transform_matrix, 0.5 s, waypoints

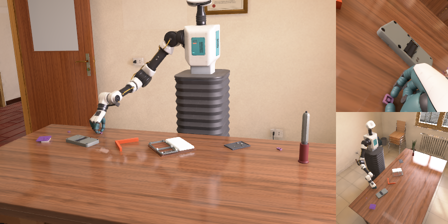R 428 -534 4, 0 0 -100, 99 -12 0, 4, tips 18 33 106, 18 59 108, 7 44 66, -10 42 59, -22 40 53. Base. Camera 2220 583 653, -91 -34 -25, -34 94 -4
matrix: 0.119 0.993 0.000 0.428 0.993 -0.119 -0.002 -0.534 -0.002 0.000 -1.000 0.004; gripper: 0.004; thumb: 0.018 0.033 0.106; index: 0.018 0.059 0.108; middle: 0.007 0.044 0.066; ring: -0.010 0.042 0.059; little: -0.022 0.040 0.053
base: 0.000 0.000 0.000

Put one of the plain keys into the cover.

matrix: 0.040 0.999 0.030 0.457 0.999 -0.039 -0.025 -0.490 -0.024 0.031 -0.999 0.054; gripper: 0.001; thumb: 0.018 0.034 0.106; index: 0.019 0.055 0.107; middle: 0.007 0.043 0.068; ring: -0.010 0.042 0.060; little: -0.021 0.040 0.054
